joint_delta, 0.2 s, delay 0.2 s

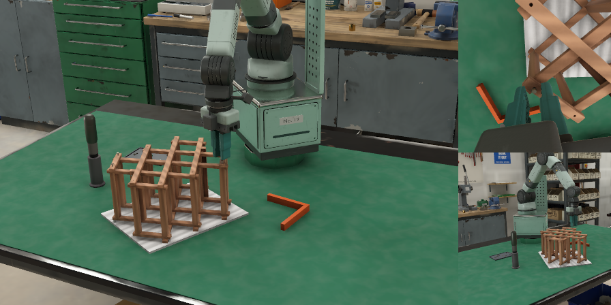R joints -48 35 6 108 -6 37 30, 281 342 198, 0 1 -100, 47 -88 -1, 17. Camera 739 1894 896, -27 -88 -40, -95 31 -3

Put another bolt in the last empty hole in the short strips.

R574483499496563566500505
